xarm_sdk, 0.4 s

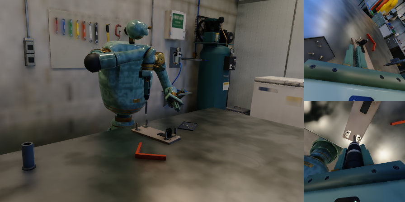R 424 -142 234, 1 0 -100, 71 -71 0, 33. L 471 68 117, 78 -54 -31, -34 -79 51, 8. Base. Camera 1353 -945 447, -72 66 -21, 67 75 4
right.set_servo_cartesian([423.5, -141.7, 234.1, 180.0, -0.4, 45.2])
right.set_gripper_position(255)
left.set_servo_cartesian([471.2, 67.6, 116.8, 121.7, -53.1, 29.0])
left.set_gripper_position(61)
base.move(0.0, 0.0, 0.0)

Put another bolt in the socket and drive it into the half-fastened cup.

right.set_servo_cartesian([386.8, -182.3, 199.9, 180.2, 0.1, 45.2])
right.set_gripper_position(0)
left.set_servo_cartesian([474.9, 117.2, 119.9, 120.2, -19.4, 44.7])
left.set_gripper_position(62)
base.move(0.0, 0.2, 0.0)
